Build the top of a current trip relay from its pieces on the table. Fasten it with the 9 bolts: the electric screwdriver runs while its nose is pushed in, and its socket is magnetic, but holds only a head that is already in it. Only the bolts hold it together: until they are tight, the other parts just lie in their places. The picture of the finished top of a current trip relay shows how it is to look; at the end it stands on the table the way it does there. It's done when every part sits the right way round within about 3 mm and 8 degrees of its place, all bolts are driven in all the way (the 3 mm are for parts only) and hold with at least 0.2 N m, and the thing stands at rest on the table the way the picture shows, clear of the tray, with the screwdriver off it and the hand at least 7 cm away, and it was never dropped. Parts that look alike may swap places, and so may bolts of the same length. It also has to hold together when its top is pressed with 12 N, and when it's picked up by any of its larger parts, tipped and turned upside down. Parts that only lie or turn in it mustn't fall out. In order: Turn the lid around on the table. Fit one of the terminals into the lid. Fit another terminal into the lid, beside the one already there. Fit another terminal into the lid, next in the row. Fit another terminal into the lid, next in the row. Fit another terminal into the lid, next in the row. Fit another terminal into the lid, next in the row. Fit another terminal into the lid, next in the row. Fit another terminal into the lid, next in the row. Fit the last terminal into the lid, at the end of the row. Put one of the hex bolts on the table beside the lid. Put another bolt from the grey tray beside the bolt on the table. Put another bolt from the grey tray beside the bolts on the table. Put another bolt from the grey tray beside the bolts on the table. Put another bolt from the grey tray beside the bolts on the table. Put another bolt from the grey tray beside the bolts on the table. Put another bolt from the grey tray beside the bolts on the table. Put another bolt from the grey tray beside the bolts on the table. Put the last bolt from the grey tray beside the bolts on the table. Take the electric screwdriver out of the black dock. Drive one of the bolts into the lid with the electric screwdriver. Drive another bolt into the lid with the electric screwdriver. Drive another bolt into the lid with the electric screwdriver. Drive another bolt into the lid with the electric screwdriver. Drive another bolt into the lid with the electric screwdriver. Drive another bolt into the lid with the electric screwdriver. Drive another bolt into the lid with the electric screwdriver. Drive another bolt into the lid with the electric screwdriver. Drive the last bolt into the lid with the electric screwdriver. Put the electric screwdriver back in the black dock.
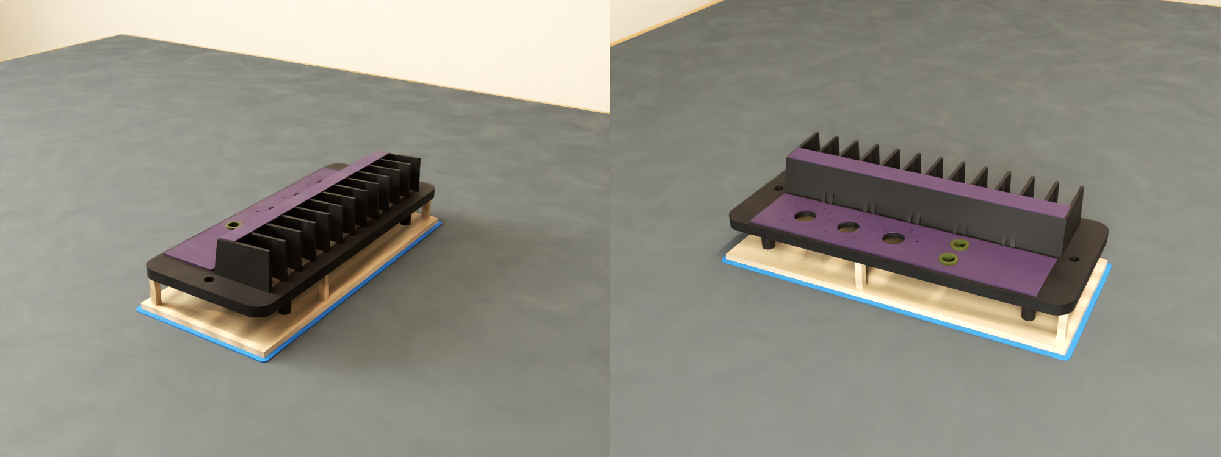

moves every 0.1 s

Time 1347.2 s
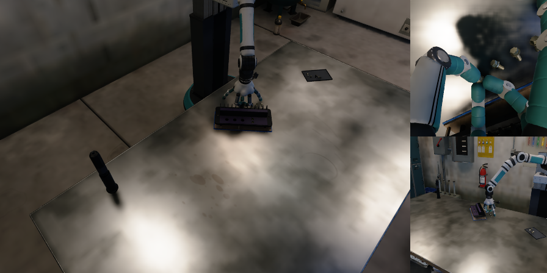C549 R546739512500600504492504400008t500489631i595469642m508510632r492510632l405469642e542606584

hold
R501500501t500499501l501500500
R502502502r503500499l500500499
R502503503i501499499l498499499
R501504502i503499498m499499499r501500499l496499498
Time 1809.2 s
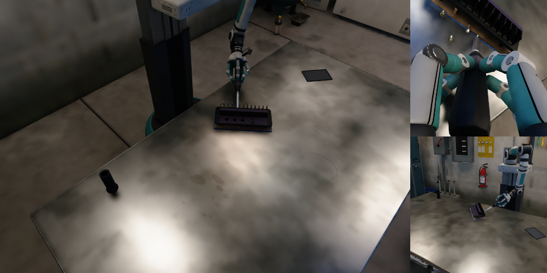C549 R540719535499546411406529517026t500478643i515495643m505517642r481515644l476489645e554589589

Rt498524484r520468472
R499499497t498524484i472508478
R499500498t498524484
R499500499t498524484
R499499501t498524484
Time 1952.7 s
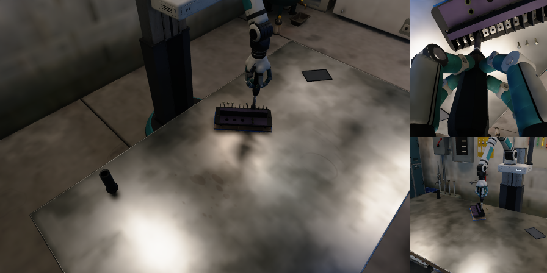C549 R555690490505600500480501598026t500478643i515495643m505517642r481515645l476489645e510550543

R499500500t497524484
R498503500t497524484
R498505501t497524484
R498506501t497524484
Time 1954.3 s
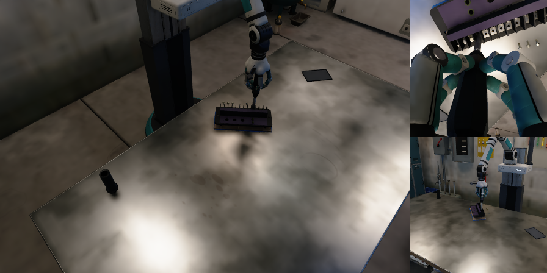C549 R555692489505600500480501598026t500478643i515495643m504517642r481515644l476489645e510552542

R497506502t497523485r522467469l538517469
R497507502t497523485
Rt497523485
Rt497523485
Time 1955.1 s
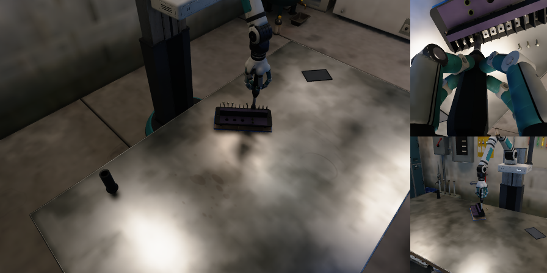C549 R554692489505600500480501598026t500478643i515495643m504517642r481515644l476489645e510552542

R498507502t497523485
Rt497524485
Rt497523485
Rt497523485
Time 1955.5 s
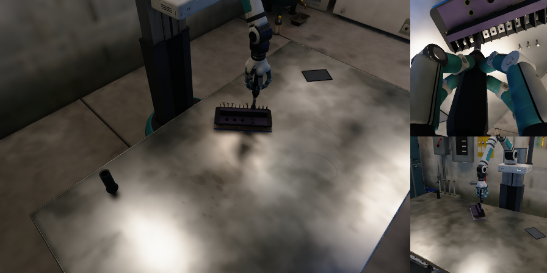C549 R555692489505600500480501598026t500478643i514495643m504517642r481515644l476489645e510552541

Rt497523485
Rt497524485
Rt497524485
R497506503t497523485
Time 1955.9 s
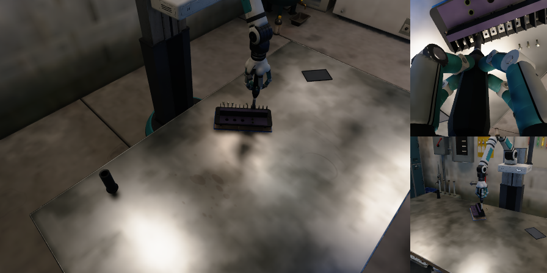C549 R555692490505600500480501598025t500478643i515491643m509515642r486517644l476492644e510552541

R497507502t497524484i473512479r518465470l542514464
Rt497524484i473516478m483478481r515462468l543510462
Rt498524484i473519478m480480481r511461469l542506464
Rt498523485r513464471l537509471
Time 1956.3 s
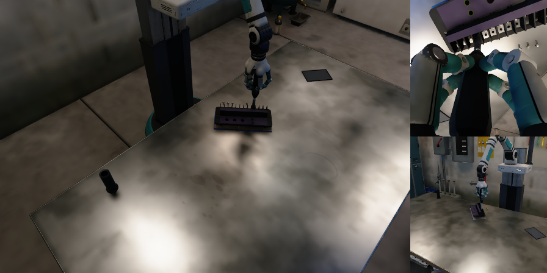C549 R554692489505600500480501598025t500478643i516493643m507516642r484516644l477490644e511552541

Rt498523486i473514479m485477481
Rt498523486i474511480m489475482r519467472l537515471
Rt497522486i476509481m492474482r522469472l538518470
Rt497522486i476508482m494474482r524469472l538519470
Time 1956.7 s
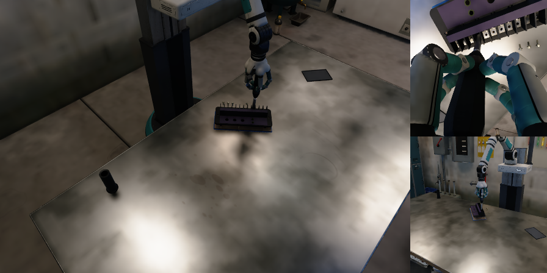C549 R555693489506600500480501598028t500478643i513497642m501518641r477513644l475486644e510552541

R498505502t497521487i478507484m495475484r522471474l536519472
R500502502500500503500t497520488i479506485m496476486r521472476l535518474
R502500501500500504500t498512494i487504492m497485492r513481488l523511487
R503497501500500504500t500502499i497501499m499497499r502496499l505502499
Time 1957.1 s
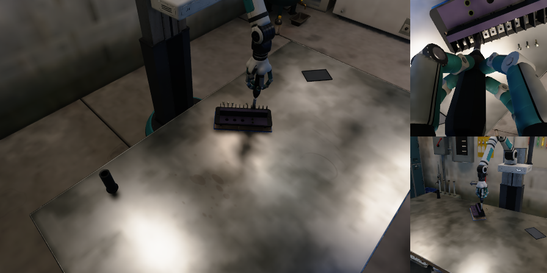C549 R556692489502600500480501598027t500477643i514495643m502517642r479514644l475487645e511553542

R502496501500500503500t500500499i499501499m499501500r499499500l500499500
R501497501500500502500i500501499r499499500
Rt500500499i500501499m500501499r499499499l501500499
R499500501i500501499r499500499l501500499
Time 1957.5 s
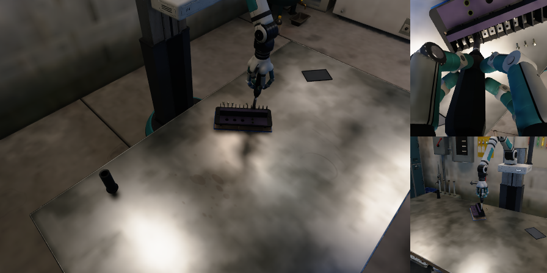C549 R556691489500600500480500598032t500475643i515495643m502520642r477515645l472486645e512553543

Rt500497500i503500499m502503499r498502499l498499499
Rt500491502i512496501m511509502r498508500l494500500
Rt500487503i518494503m516509504r500512501l491501501
Rt500491503i515495504r503510502l494503502
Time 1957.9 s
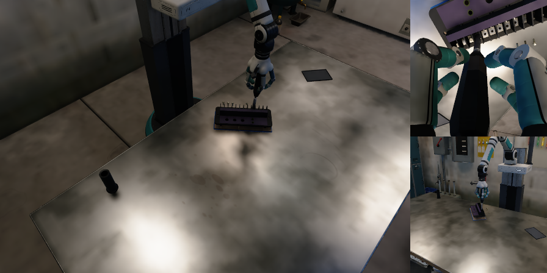C549 R556691490500600500480500598049t500466645i527492645m513527644r476524645l466486646e512553543

Rt500497501m509503503
Rt500501501i503498501m505501502l501502501
Rr501501500
Ri501499500r501501500l502501500
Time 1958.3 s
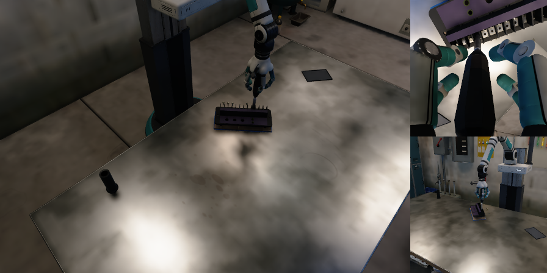C549 R556691490500600500480500598054t500465647i532489646m520528647r479528646l466488647e512553543

hold
Rt500502500i499501500m499498500r502499500l502501500
Rt500505500i495502500m497495500r503496500l505502500
R500499500t500508500i492503500m495493500r505493500l508503500
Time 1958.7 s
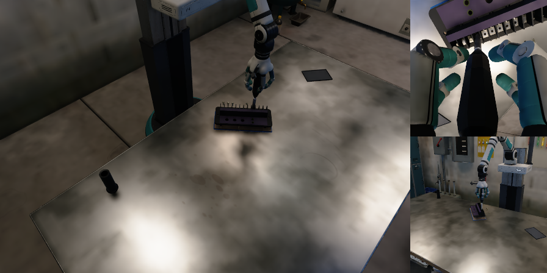C549 R556691490500600500480500598048t500468647i531490646m519526647r481526646l469490647e512553543

Rt500511500i489503500m494491500r506491500l510504500
Rt500511500i489503500m493490500r507491500l512504500
R499498500t500504499i495501498m497495498r503496498l506502498
R499496500t500513493i482506490m488484489r511485490l519506489
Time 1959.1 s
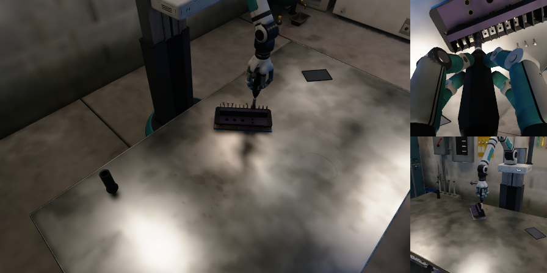C549 R556691490500600500480500598031t500477647i522493647m514520648r486519647l477493648e512553543

R499495500t500524484i469510477m479472475r519473477l532510476
R499493500t500530478i463512469m475466466r523468469l538513467
R499492500m476467467r523469470
R499491500t500528480i464510471m477467468l537515469
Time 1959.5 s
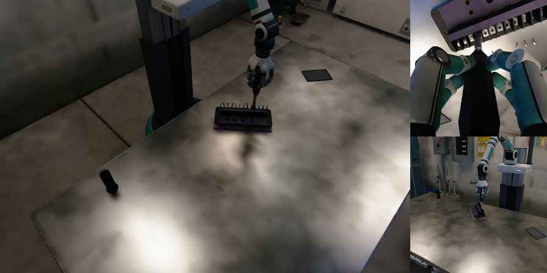C549 R556689489500600500480500598027t500480644i520495644m512518645r486517645l480492645e512552543

Rt500527481
Rl536515470
Ri464508472
hold
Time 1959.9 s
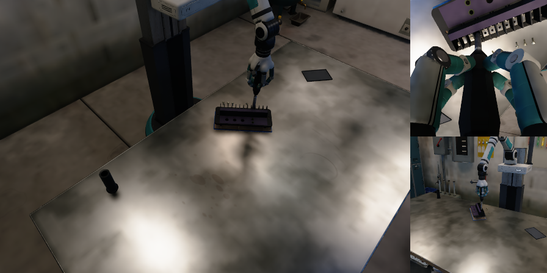C549 R557688489500600500480500598027t500480644i520495644m513518645r487517645l480492645e512551543

Rr524470470l536515470
hold
Rt500527482l536516470
Rm476467467
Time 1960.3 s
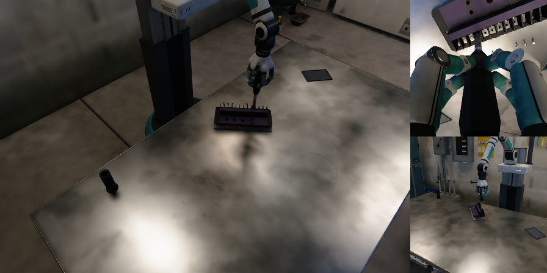C549 R556688489500600500480500598027t500480644i520495644m513518645r487518645l480493645e512551543

hold
Rr523469470
Ri464508472
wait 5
Rm475468467
hold
hold
Rl535516470
Ri464508473
hold
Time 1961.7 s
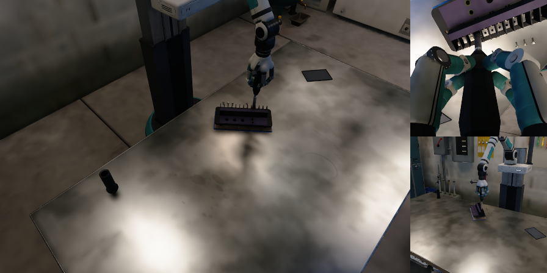C549 R556688489500600500480500598027t500480645i520494644m513518645r487518645l480493645e512551543

hold
hold
hold
hold
Rm474468466
hold
Ri464507473
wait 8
Rl535517470
hold
hold
hold
hold
hold
hold
R499497502m473468465
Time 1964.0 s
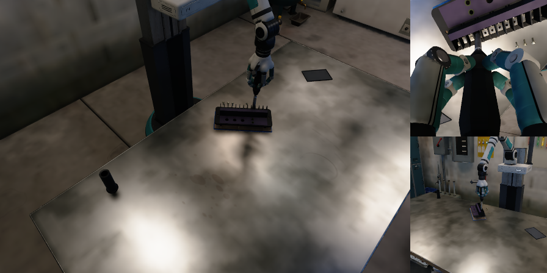C549 R556688489500600500480500598027t500480645i520494644m513518645r487518645l480494645e512551543

R499496504
R502494512498498502500
R506493521494495504500
R508496531488491508500
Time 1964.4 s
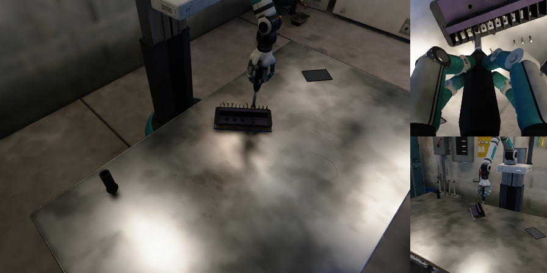C549 R558687495496600494475505597027t500480645i520494644m513518645r487518645l479493645e513549547

R508501538484488511500
R508505542482486512500i464506473
R505508542482486512500
R499513543482487512500
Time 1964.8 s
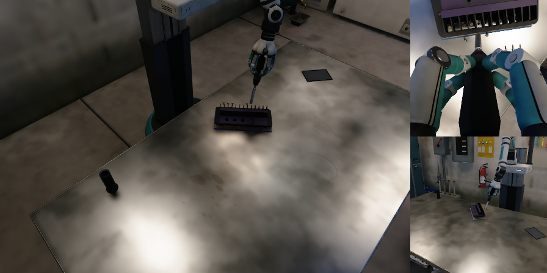C549 R560690512483592466455523586027t500480645i520494644m513518645r487518645l480494645e521546561

R494517544482487512500
R489522549481485513500
R484528555479483514500
R479532558477482515500
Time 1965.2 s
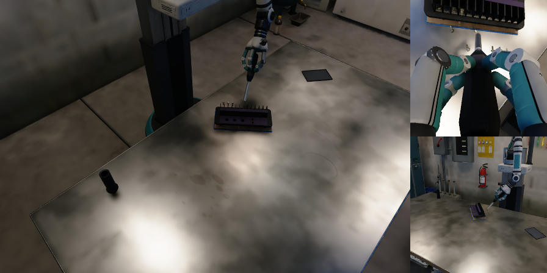C549 R555700533479574436431535564027t500480644i519494644m513518645r487518645l480494645e536554577

R476534557477483514500t501526482i465507474
R474535551479484513500
R474535543481485513500
R474534537482486512500
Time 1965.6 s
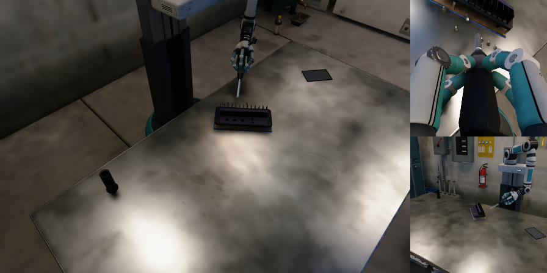C549 R545715553485546412413535533027t500480644i519494644m513518645r487518645l480493645e552580604

R475533532484488511500
R478530524487490509500
R486523511492494506500i465506474r523469469
R493516501496497502500
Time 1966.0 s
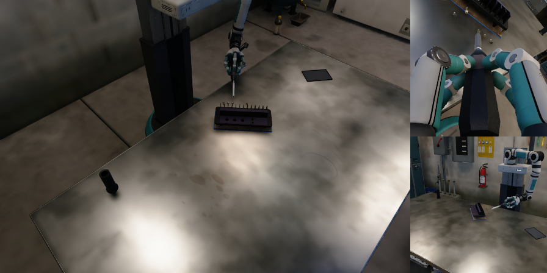C549 R537726560493529404406530516026t500480644i519494644m513518645r487518645l479493645e552606623

R497508497l535518470
R498503497
hold
hold
Rm473469464
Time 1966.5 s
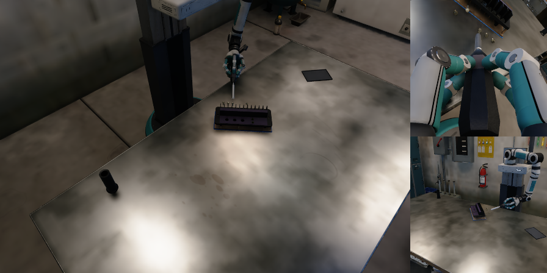C549 R537728559493528404406530516026t500480644i519494644m513518645r487518645l479494645e552609623

Rt501526482
Rt501526482
Rt501526482m473469465
Rt501526482
Rt501526482i466506475
Rt501526482
Rt501526482
Rt501526482
Rt501526482
Rt501526482
Rt501526482
Rt501526482m472469465
Rt501526482
Rt501526482
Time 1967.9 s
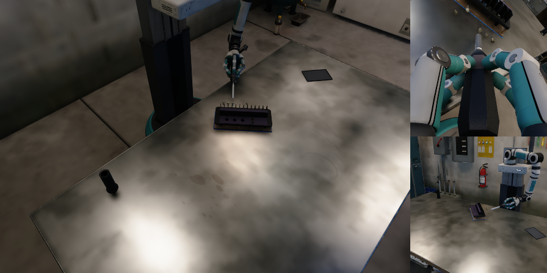C549 R537728559493529404406530516026t500480644i519494644m513518645r487517645l479493645e552609623

Rt501526482r524469469
Rt501526482
hold
Rt501526482
Rt501526482
Rt501526482
Rm472469464
hold
hold
hold
hold
Rl535519469
hold
hold
hold
hold
hold
Ri466505476
hold
Rr524468468
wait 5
R500498497500500501500
R500498492501501501500
R500498488
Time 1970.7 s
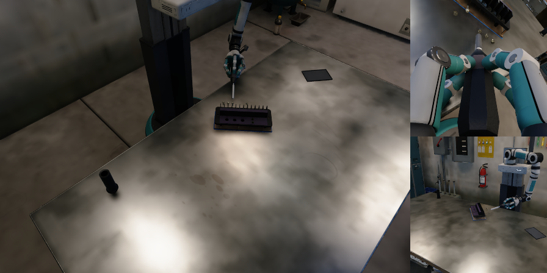C549 R537728559493529404406529516026t500480644i519494644m513518645r487517645l479493645e553608621

R499497487502501500500
R499498487
R498498488
R497499489
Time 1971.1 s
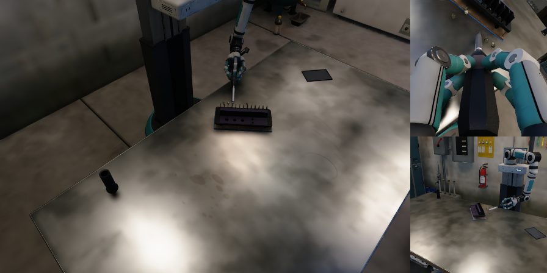C549 R538727552491531405406528518026t500480644i519494644m513518645r487517645l479493645e554607614

R496499489
R497499488
R498499488
R498499488t501526483
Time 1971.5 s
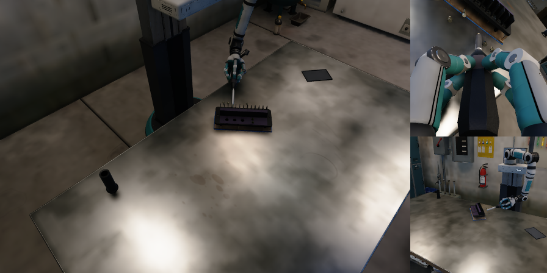C549 R537727548492531405406528518026t500480644i519494644m513518645r487517645l479493645e555607608

R498498489
R497498489
R498498489
R498498490i467505477l535520469
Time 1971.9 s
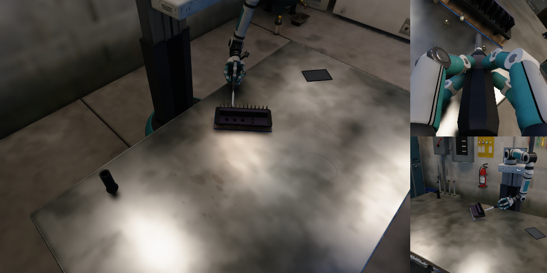C549 R536727542491531405406528518026t500480644i519494644m513518645r487517644l479493645e556608603

R498498491
R498499493
hold
R499497501
